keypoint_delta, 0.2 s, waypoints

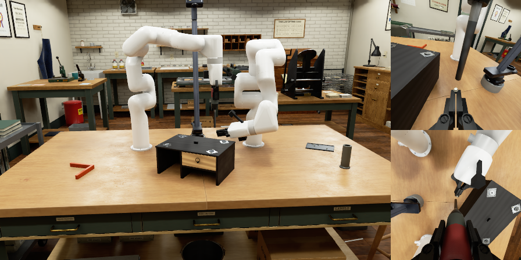R 95 245 1502, 1 100 0, 8 -1 -100, 36. L 127 441 1491, -90 25 35, 32 -17 93, 2. Camera 585, 0 27 96, 100 1 0

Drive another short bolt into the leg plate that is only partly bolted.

R500499500503500464497500535 L491490502500506495503505503
